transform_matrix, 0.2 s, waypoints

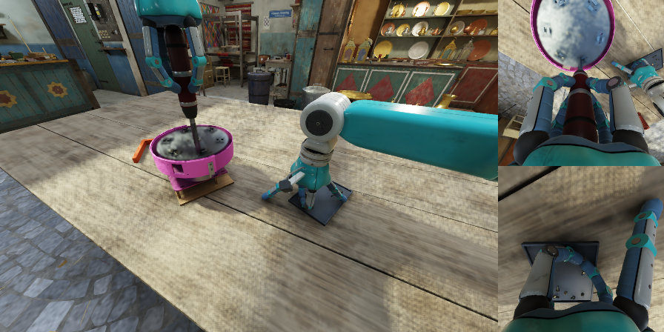R 455 -85 1, 2 -1 -100, 100 7 1, 0, tips 0 -6 110, 93 0 111, 0 7 111, -96 0 109. L 452 156 260, -3 -1 -100, 89 -45 -2, 23, tips 0 18 122, 20 0 122, 0 -18 122, -16 0 123. Base. Head 7 37. Camera 162 11 316, 80 10 -60, 13 -99 0
right matrix: -0.070 0.997 0.015 0.455 0.998 0.070 -0.006 -0.085 -0.007 0.015 -1.000 0.001; gripper: 0.000; thumb: 0.000 -0.006 0.110; index: 0.093 0.000 0.111; middle: 0.000 0.007 0.111; ring: -0.096 0.000 0.109
left matrix: 0.447 0.894 -0.030 0.452 0.894 -0.447 -0.014 0.156 -0.026 -0.020 -0.999 0.260; gripper: 0.023; thumb: 0.000 0.018 0.122; index: 0.020 0.000 0.122; middle: 0.000 -0.018 0.122; ring: -0.016 0.000 0.123
base: 0.000 0.000 0.000
head: 0.126 0.640

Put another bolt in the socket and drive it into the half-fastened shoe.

right matrix: -0.070 0.998 0.003 0.454 0.998 0.070 -0.001 -0.086 -0.001 0.003 -1.000 -0.005; thumb: 0.000 -0.005 0.111; index: 0.096 0.000 0.108; middle: 0.000 0.007 0.112; ring: -0.097 0.000 0.108
left matrix: 0.446 0.894 -0.034 0.452 0.895 -0.447 -0.014 0.157 -0.028 -0.025 -0.999 0.255; gripper: 0.008; thumb: 0.002 -0.004 0.109; index: -0.016 -0.003 0.096; middle: 0.009 0.016 0.098; ring: 0.012 -0.004 0.105
head: 0.124 0.640
